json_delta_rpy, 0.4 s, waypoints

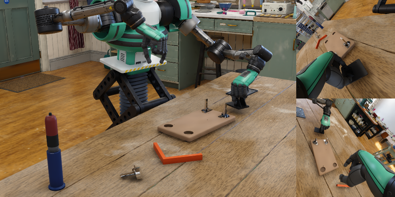R 469 -287 287, 0 1 -100, 71 70 1, 15, tips 15 26 124, 15 69 126, 6 43 74, -10 40 66, -22 39 59. L 523 140 54, 0 1 -100, 16 99 1, 16, tips 15 -25 124, 15 -66 126, 7 -45 62, -10 -42 57, -22 -42 51. Base. Camera 1516 -1206 594, -73 61 -31, 65 76 -1

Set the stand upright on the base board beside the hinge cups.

{"right": {"position": {"x": -0.1, "y": 0.1, "z": -0.5}, "thumb": {"thumb_x": 0.2, "thumb_y": 0.0, "thumb_z": 0.3}, "index": {"index_x": -0.1, "index_y": -0.3, "index_z": -0.1}, "middle": {"middle_x": 0.0, "middle_y": 0.1, "middle_z": 0.2}, "ring": {"ring_x": 0.0, "ring_y": 0.0, "ring_z": 0.1}, "little": {"little_x": 0.2, "little_y": 0.0, "little_z": 0.1}}, "left": {"position": {"x": 1.6, "y": -0.7, "z": 54.4}, "rotation": {"roll": -0.2, "pitch": 0.3, "yaw": 0.1}, "grip": 0.00, "thumb": {"thumb_x": 0.9, "thumb_y": -12.9, "thumb_z": -2.9}, "index": {"index_x": 1.7, "index_y": 12.5, "index_z": -3.2}, "middle": {"middle_x": 0.0, "middle_y": 1.0, "middle_z": 1.3}, "ring": {"ring_x": 0.0, "ring_y": -1.2, "ring_z": -0.7}, "little": {"little_x": 0.7, "little_y": 0.7, "little_z": 0.1}}, "base": {"forward": 0.3, "left": -0.4, "turn_left": 0.0}}
